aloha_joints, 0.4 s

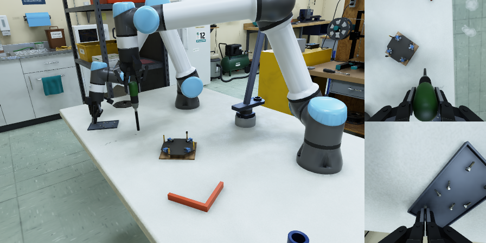R joints -25 20 125 158 82 -33, 602 -489 790, 26 3 -97, -15 99 -1, 2. L joints 35 26 69 95 90 120, 534 -80 1033, 0 0 -100, 100 -9 0, 36. Camera 917 860 1295, -50 -78 -38, -83 55 -5
[0.618, 0.449, 1.205, 1.658, 1.573, 2.099, 0.42, -0.437, 0.355, 2.176, 2.750, 1.427, -0.578, 0.02]

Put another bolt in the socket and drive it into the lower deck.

[0.618, 0.449, 1.204, 1.656, 1.572, 2.099, 0.31, -0.417, 0.276, 2.148, 2.640, 1.436, -0.555, 0.01]
